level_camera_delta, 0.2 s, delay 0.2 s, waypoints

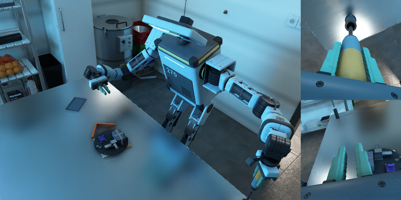R -223 858 1210, 62 19 -76, -78 0 -63, 16. L 490 841 603, -1 100 0, 1 0 100, 34. Base. Camera 1113, 3 60 80, 100 -5 0

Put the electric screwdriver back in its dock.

R500500500500500500500 L498546502500502500466 B500500500
